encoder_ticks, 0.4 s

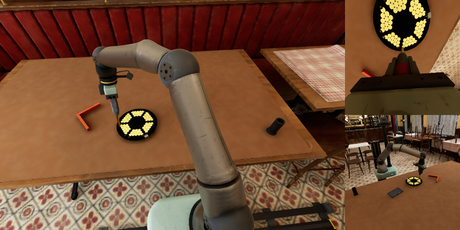R joints -13 47 35 70 -14 77 -60, 522 350 125, -24 6 -97, -94 -25 22, 30. Torso joints 404. Base. Camera 9 141 651, 63 -7 -77, -12 -99 0
1901,2584,2444,2848,1894,2928,1366,30,404,0,0,2048

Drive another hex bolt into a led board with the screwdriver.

1883,2689,2446,2675,1923,3084,1334,0,404,0,0,2048
